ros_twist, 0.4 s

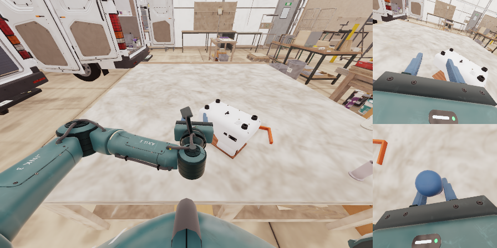R 401 -772 141, 62 0 -79, 1 -100 0, 36. L 480 -31 278, 99 -9 -13, -9 -100 0, 60. Base. Head 0 40. Camera 115 0 548, 77 0 -64, 0 -100 0

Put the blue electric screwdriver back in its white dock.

right_twist: {linear: {x: -0.001, y: 0.000, z: -0.018}, angular: {x: 0.00, y: 0.00, z: 0.00}}
right_gripper: {position: 0.026}
left_twist: {linear: {x: 0.000, y: 0.000, z: 0.000}, angular: {x: 0.00, y: 0.00, z: 0.00}}
left_gripper: {position: 0.060}
cmd_vel: {linear: {x: 0.000, y: 0.000}, angular: {z: 0.000}}
head: {pan: 0.00, tilt: 0.00}
